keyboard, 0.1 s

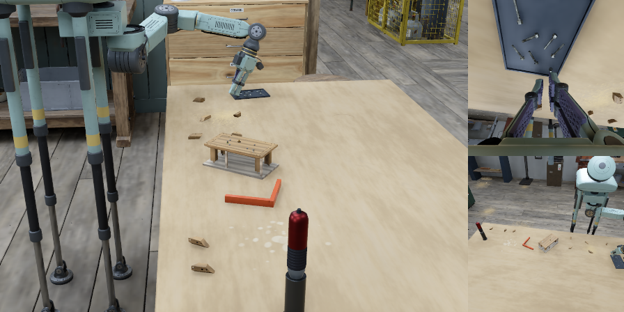R -3 725 2270, -38 90 -20, 46 0 -89, 10. Base. Camera 760, 0 41 91, 100 0 0

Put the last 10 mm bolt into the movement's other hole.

> d2 f1 w1
